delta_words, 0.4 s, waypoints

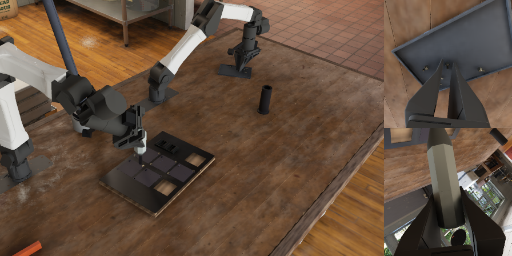R -115 681 845, 74 57 36, -7 -47 88, 34. L 244 864 1606, 0 100 -1, -66 1 75, 14. Camera 883, 2 60 80, 100 -4 0

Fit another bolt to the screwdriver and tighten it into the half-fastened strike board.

R right 0 close 10 L right 5 up 9 away 4 tipaway 1 ccw 7 tipright 1 close 3
